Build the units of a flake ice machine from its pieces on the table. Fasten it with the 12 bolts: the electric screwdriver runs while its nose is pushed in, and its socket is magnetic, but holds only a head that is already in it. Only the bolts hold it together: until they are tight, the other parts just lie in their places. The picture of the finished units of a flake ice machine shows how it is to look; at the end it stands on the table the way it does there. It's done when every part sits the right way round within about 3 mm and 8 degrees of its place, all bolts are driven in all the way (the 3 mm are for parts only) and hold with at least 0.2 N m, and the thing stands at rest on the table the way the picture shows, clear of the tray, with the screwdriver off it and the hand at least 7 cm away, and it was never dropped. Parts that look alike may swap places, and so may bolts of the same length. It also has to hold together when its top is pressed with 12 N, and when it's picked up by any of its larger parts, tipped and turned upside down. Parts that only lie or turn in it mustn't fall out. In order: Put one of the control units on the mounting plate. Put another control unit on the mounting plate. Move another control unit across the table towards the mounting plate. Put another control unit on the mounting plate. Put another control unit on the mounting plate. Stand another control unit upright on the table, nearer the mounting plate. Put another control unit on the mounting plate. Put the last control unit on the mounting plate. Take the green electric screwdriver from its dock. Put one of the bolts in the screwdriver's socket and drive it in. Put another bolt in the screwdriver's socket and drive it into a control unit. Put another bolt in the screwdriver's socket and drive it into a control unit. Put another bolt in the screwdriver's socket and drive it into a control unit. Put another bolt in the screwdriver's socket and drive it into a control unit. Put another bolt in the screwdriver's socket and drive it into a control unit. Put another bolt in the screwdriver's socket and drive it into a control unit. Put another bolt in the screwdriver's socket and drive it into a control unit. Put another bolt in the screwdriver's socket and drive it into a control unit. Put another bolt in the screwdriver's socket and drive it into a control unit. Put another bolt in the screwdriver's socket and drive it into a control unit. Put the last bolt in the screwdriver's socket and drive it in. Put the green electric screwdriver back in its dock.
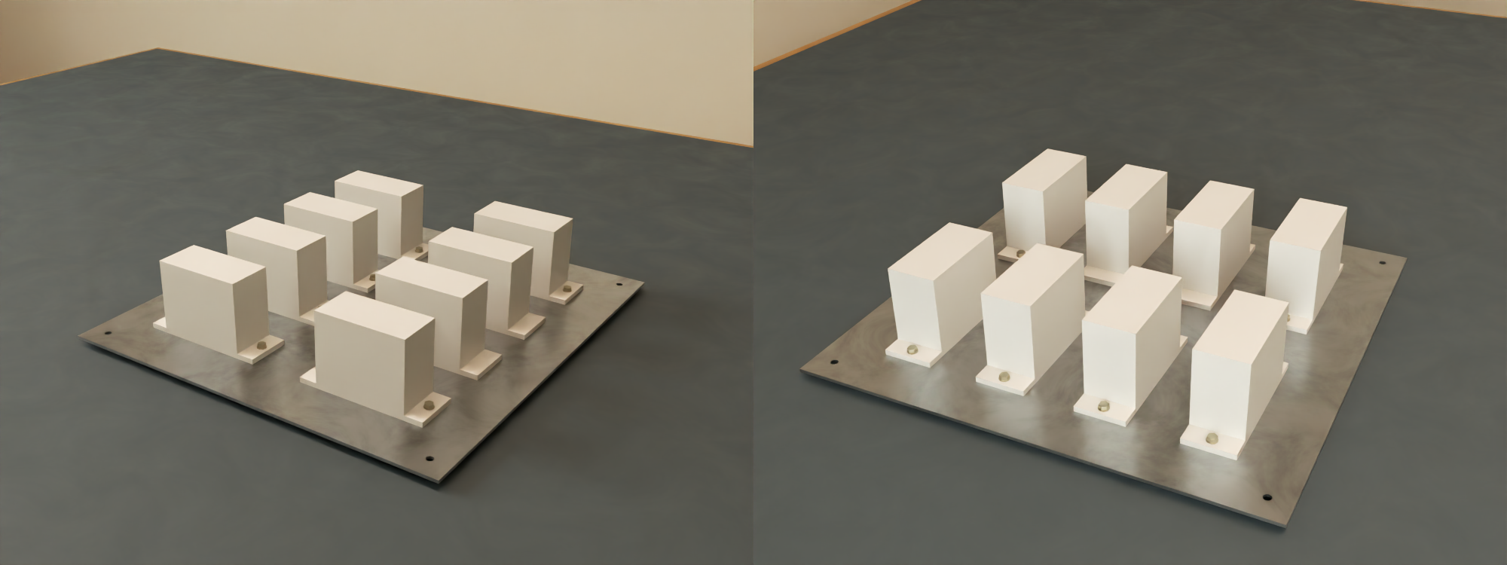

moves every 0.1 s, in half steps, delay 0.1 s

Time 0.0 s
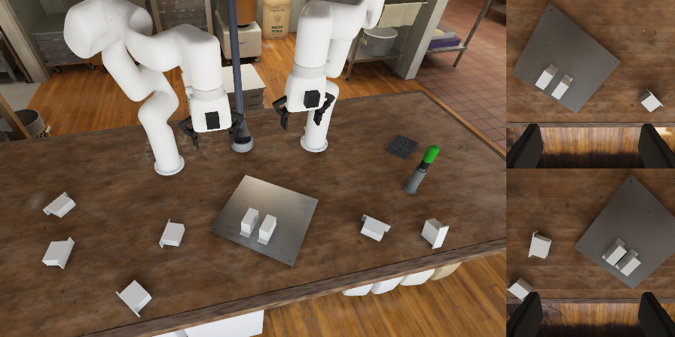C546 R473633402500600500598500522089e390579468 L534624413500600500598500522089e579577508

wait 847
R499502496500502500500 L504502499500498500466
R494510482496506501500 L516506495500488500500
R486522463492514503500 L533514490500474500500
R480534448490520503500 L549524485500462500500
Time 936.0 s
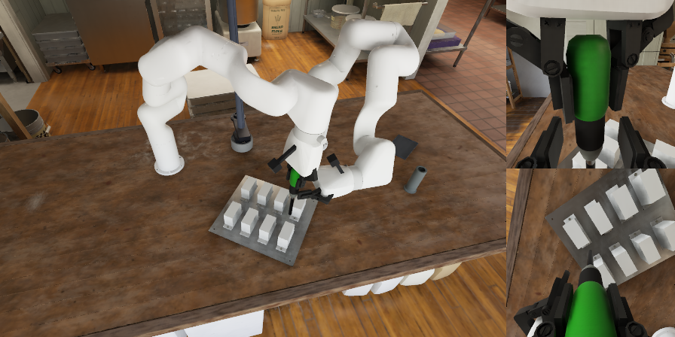C546 R531653386491600496446498584034e445589443 L532662387402500479479500598055e588584473

L479502496
L485500497
L493500498
hold
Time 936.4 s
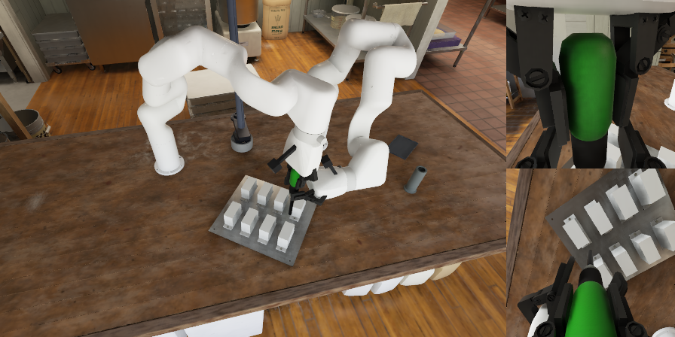C546 R531653386491600496446499584034e445589443 L528662386402500479479500598055e587584472

L500500500
L500500500500500500460
L500500500500500500460
L500500500500500500460
hold
L500500500500500500460
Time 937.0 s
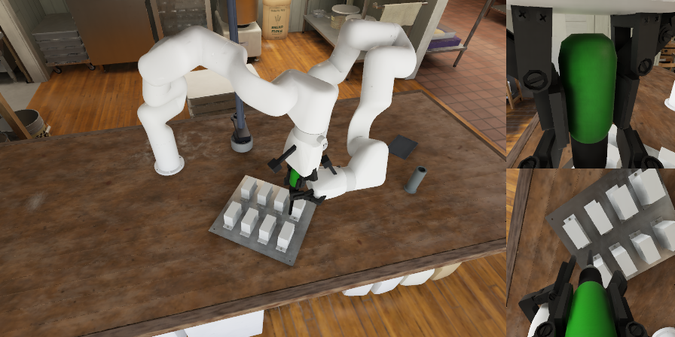C546 R531653386491600496446499584034e445589443 L528662386402500479479500598048e587584472

L500500500500500500461
hold
hold
hold
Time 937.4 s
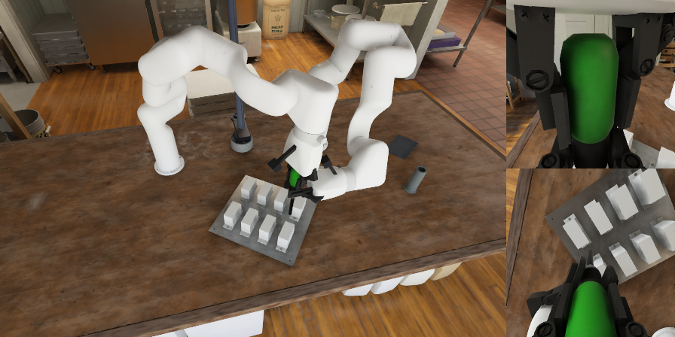C546 R531653386491600496446499584034e445589443 L528662386402500479479500598029e587584472

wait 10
R500498500500500500521
hold
hold
hold
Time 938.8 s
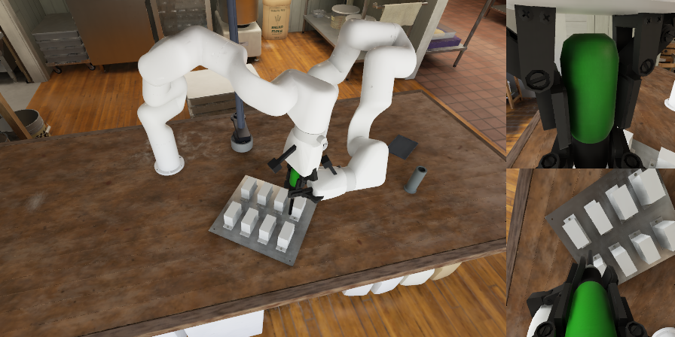C546 R531653386491599496446499584034e445589443 L528662386402500479479500598029e587584472

R500502500
hold
R500500500
R501482502
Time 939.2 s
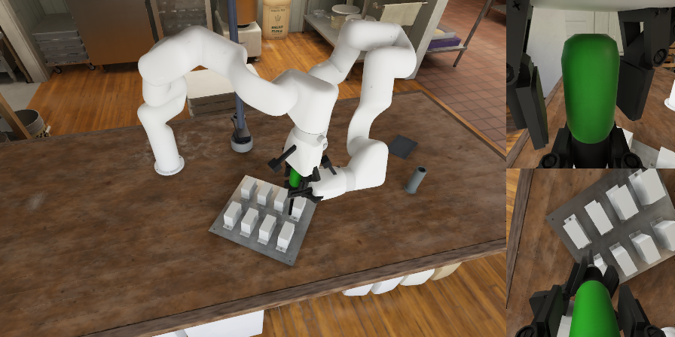C546 R531653386491600496446499584055e445589443 L528662386402500479479500598029e587585472

R501460502
R500434503
R494420502
R474416500
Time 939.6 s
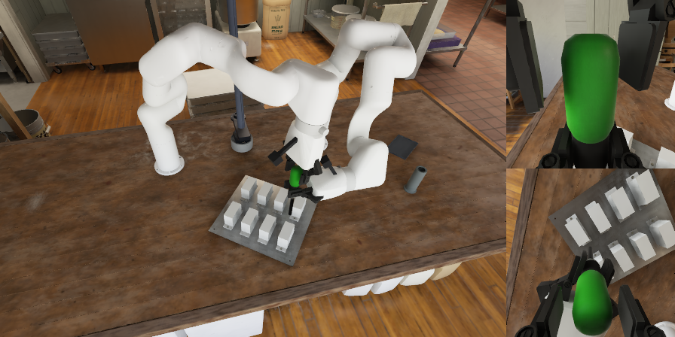C546 R531644386491600496446499584055e445589443 L528662386402500479479500598029e587584472

R452424497 L503498500
R425446492 L519496498500498500500
R407472494 L542492495500496500500
R401492493 L569490492500496500500
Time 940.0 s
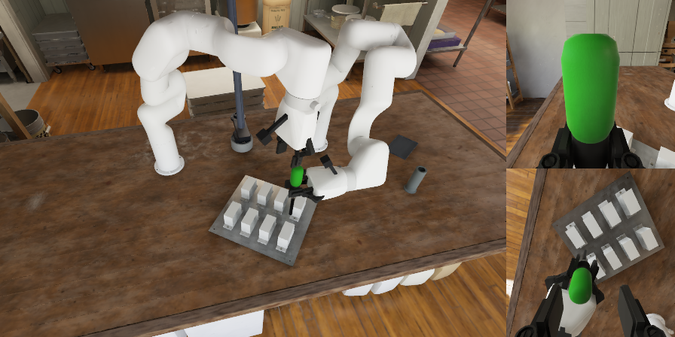C546 R521628386491600496446499584055e440585445 L530662386402500478478500598029e587584472

R399496494 L590488489500496500500
R398496496 L603486489500494500500
R395496492 L605486489500494500500
R398496493 L608484495500494500500
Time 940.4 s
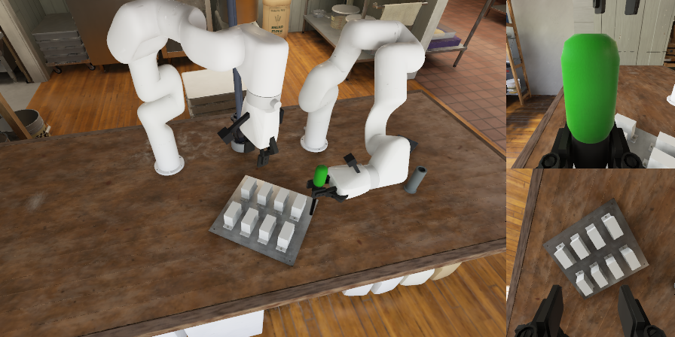C546 R499627384491600496446499584055e424578455 L548659384403500474474500597029e591585474

R401500493 L606486504500496500500
R401500493 L607486511500494500500
R398502493 L606488516
R402502495 L603488516498496501500
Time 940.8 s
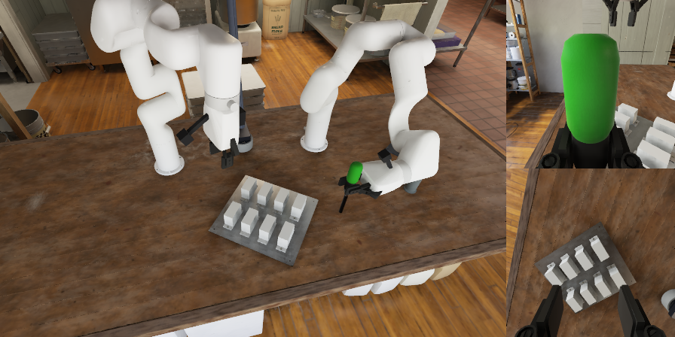C546 R477627382491600496446499584055e412576464 L571656384405500469469500595029e597586475

R401500493 L603488516498496501500
R404496494 L604486523500494500500
R412498495 L599486530500496500500
R422500494 L592488537498496501500
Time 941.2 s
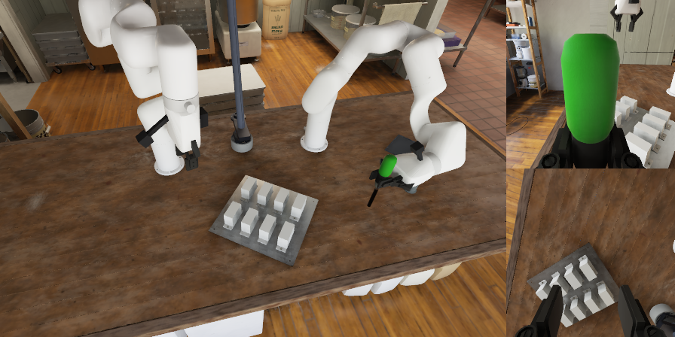C546 R455627381491600496446499584055e404577473 L594654389406500466466500594029e604589477

R432500494 L593490545500496500500
R449500496 L594490546500496500500
R462502497 L593488545498496501500
R479500499 L592490550500494503500
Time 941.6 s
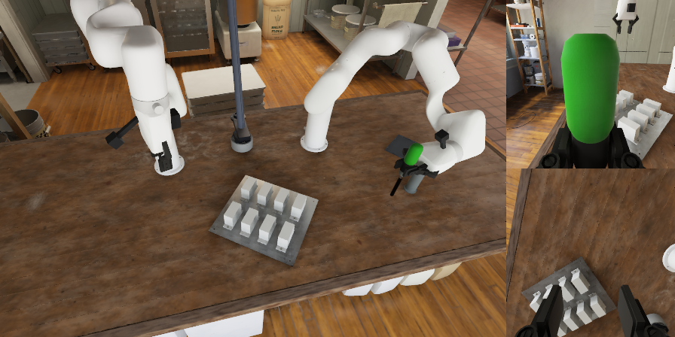C546 R441627380491600496446499584055e400578477 L615651398407501462462501593029e610591480

R493500501 L588486555500494500500
R500500500500500500500 L583486562500496500500
L577486570500496500500
L571488572500496500500
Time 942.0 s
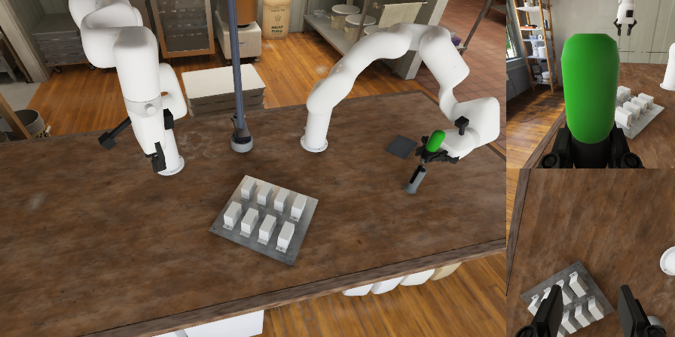C546 R438627380491600496446499584055e399578478 L634649410409500458458501591029e617595483

L571486572498494501500
L557492560498496501500
L550498555500496500500
L533508535
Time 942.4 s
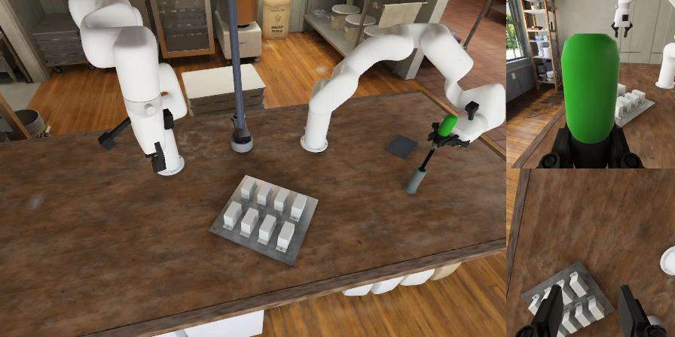C546 R438627380492600496446499584055e399578478 L649647426411500455455501589029e623599489

L518518519
L508516507500500503500
hold
hold
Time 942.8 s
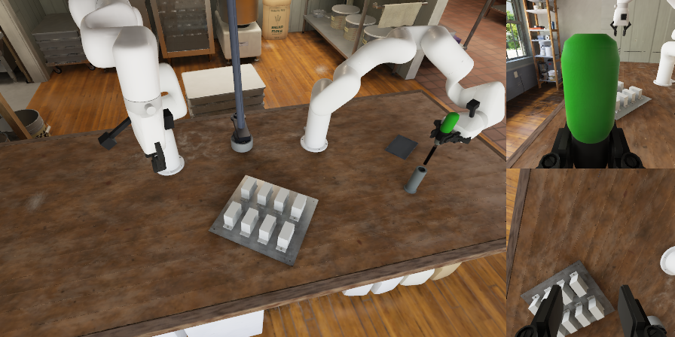C546 R438627380491600496446499584055e399578478 L654649431411500454454500589029e627602490

hold
hold
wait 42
L500504500
L500518500
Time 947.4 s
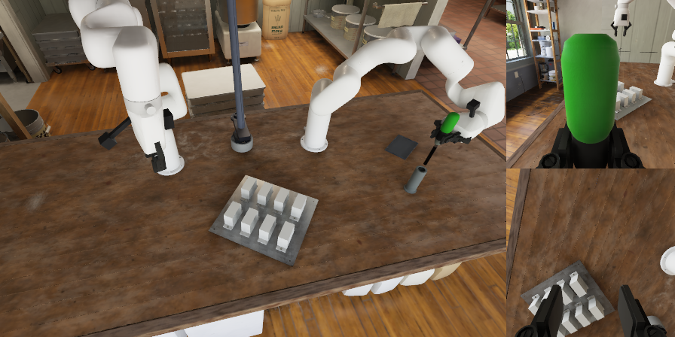C546 R438627380491600496446499584055e399578478 L654649431411500454454500589029e627602490

L500530500
L500532500
L500528500
L500530500
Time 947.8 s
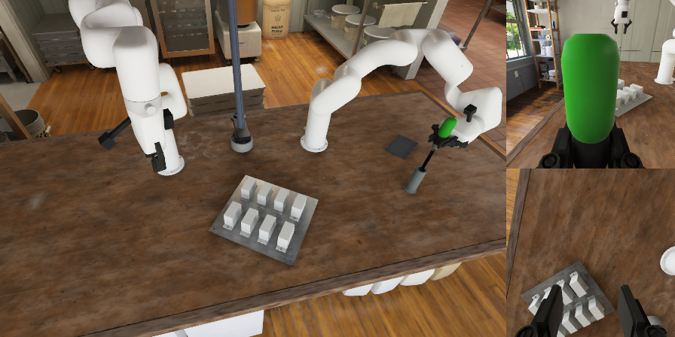C546 R438627380491600496446499584055e399578478 L654655431411499454454500589029e628604490

L500536500
L500546500
L499554498
L497554500
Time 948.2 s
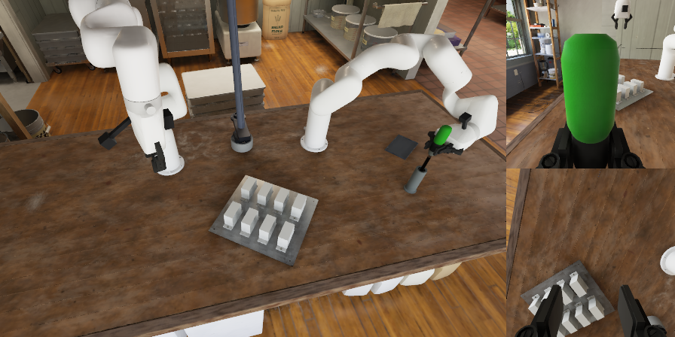C546 R438627380491600496446499584055e399578478 L654663431411499454454501589029e631607489

L497550500
L499544498
L499536498
L500528500
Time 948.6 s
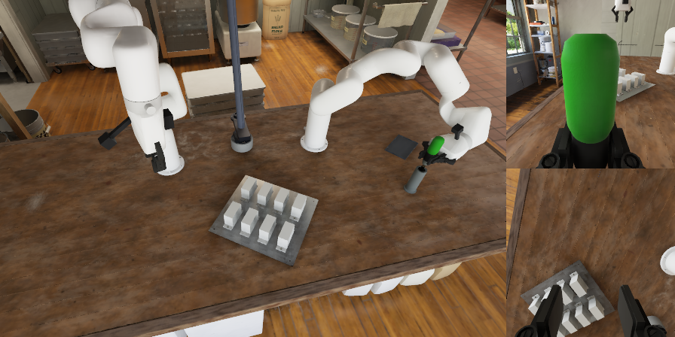C546 R438627380491600496446499584055e399578478 L654674431411499454454501589029e634613488

L502520499
L502514499
L500510500
L500508500
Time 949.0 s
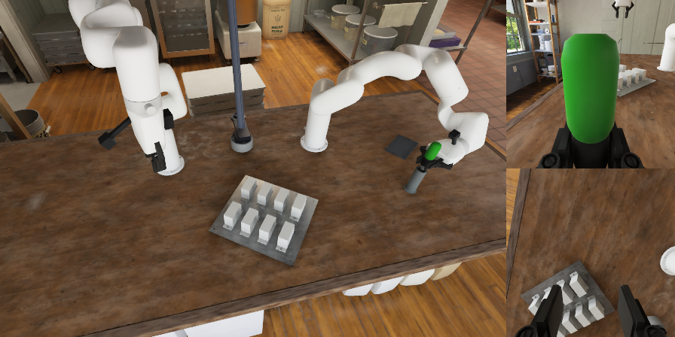C546 R438627380491600496446499584055e399578478 L654679431411500454454501589029e635616487

L502508499
L502510499
L500508500
hold
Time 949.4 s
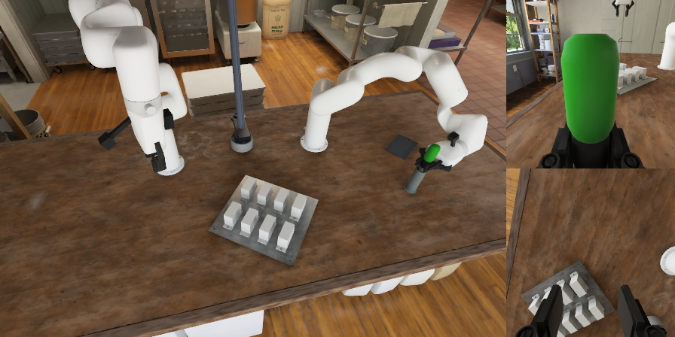C546 R438627380491600496446499584055e399578478 L654681431411500454454500589029e636617487

hold
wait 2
L500500500500500500527
hold
hold
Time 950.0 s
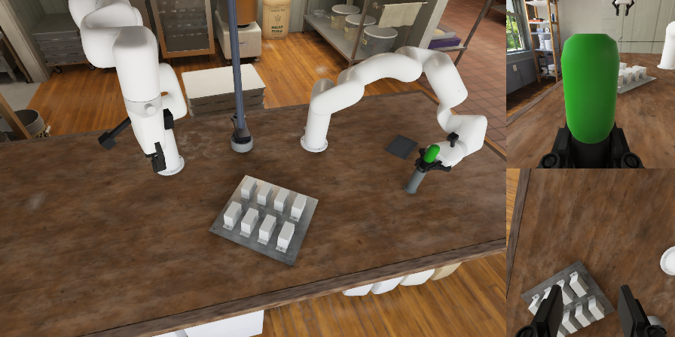C546 R438627380491600496446499584055e399578478 L654682431411500454454500589029e636617487

hold
hold
hold
hold
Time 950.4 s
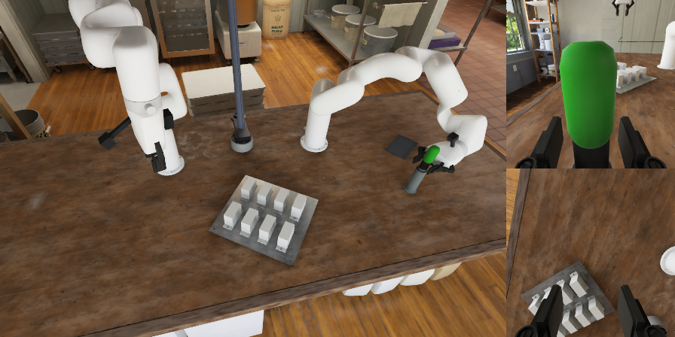C546 R438627380491600496446499584055e399578478 L654682431411500454454501589056e636617487

L509502505
L524502514
L540500522
L550498525
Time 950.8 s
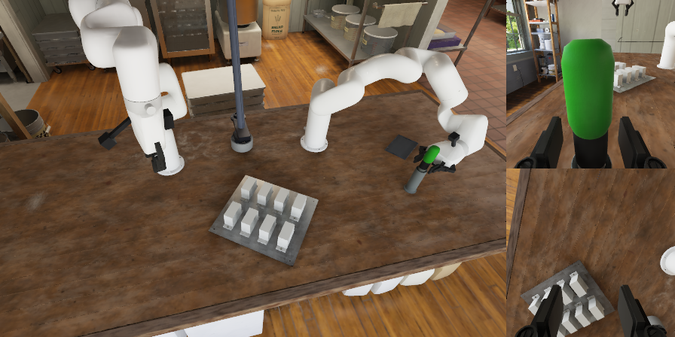C546 R438627380491600496446499584055e399578478 L656682432411500454454500589056e637619488

L550502525
L543502523
L536500517
L528498514
